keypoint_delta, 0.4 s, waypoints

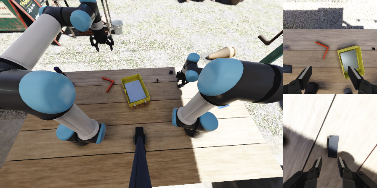R 350 777 568, -1 100 0, 49 0 -87, 41. L -258 491 647, 0 100 -1, 100 0 6, 85. Camera 847, 0 87 50, 100 0 0

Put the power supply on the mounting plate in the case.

R508503498505501500502501499 L500500500
